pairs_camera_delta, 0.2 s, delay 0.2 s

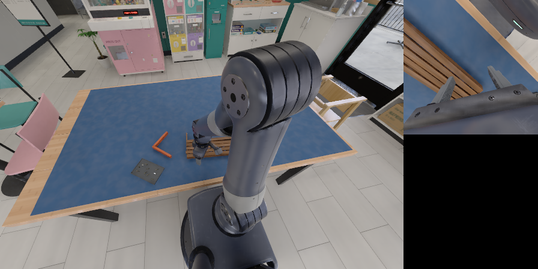R 3 108 687, -1 60 80, -38 73 -56, 79. Base. Camera 687, 0 -60 -80

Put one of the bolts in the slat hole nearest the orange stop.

position x=-52 y=+18 z=-9 rotation rx=+1.2 ry=-7.6 rz=-1.6 grip=-53 | base forward=+0 left=+0 turn_left=+0.0
